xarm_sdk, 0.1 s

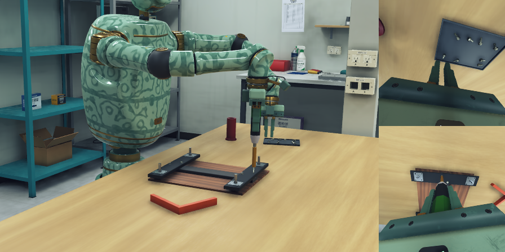R 633 -233 177, 0 0 -100, 34 -94 0, 30. L 514 285 41, 7 -23 -97, 96 29 0, 12. Base. Camera 1163 -1779 502, -43 88 -20, 90 44 2
right.set_servo_cartesian([633.3, -233.1, 176.6, -180.0, 0.1, 20.0])
right.set_gripper_position(229)
left.set_servo_cartesian([513.8, 285.0, 40.6, -179.9, 14.0, 106.6])
left.set_gripper_position(92)
base.move(0.0, 0.0, 0.0)

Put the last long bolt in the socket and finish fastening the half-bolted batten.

right.set_servo_cartesian([633.4, -233.6, 174.3, -180.0, 0.1, 20.0])
right.set_gripper_position(4)
left.set_servo_cartesian([513.6, 285.1, 40.7, -179.9, 14.0, 106.6])
